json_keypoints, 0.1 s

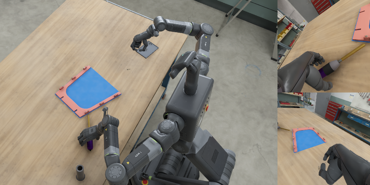R 453 -272 193, -13 32 -94, 93 36 0, 2, tips 18 34 106, 18 59 108, 6 43 74, -10 40 66, -21 39 59. L 441 323 25, 0 0 -100, -83 -55 0, 70, tips 15 -4 125, 21 -89 125, 4 -89 125, -12 -90 122, -28 -92 108. Base. Camera 1 1030 1631, 17 -57 -80, -89 -44 12
{"right": {"points": [468.3, -310.9, 306.1, 442.9, -276.3, 193.5, 463.5, -268.3, 193.4], "thumb": [17.9, 34.4, 106.3], "index": [18.3, 59.4, 107.9], "middle": [6.4, 43.5, 74.1], "ring": [-10.0, 40.0, 65.6], "little": [-21.1, 38.9, 59.5]}, "left": {"points": [440.9, 323.1, 145.2, 403.4, 298.4, 25.2, 478.4, 348.2, 25.2], "thumb": [15.1, -4.3, 124.6], "index": [21.2, -89.1, 125.5], "middle": [3.9, -89.4, 125.1], "ring": [-12.5, -90.3, 121.5], "little": [-27.5, -91.8, 108.3]}, "base": [0.0, 0.0, 0.000]}

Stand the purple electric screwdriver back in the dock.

{"right": {"points": [468.4, -311.1, 306.0, 443.0, -276.4, 193.4, 463.6, -268.4, 193.4], "thumb": [18.0, 34.4, 106.3], "index": [18.3, 59.3, 107.8], "middle": [6.3, 43.8, 73.8], "ring": [-10.0, 40.3, 65.1], "little": [-21.0, 38.6, 59.0]}, "left": {"points": [441.7, 323.5, 143.9, 404.2, 298.5, 23.9, 479.0, 349.0, 23.9], "thumb": [15.2, -4.0, 124.6], "index": [21.5, -89.6, 125.3], "middle": [4.0, -89.3, 125.7], "ring": [-12.5, -90.1, 121.5], "little": [-27.5, -91.8, 108.7]}, "base": [-0.2, 0.1, 0.000]}
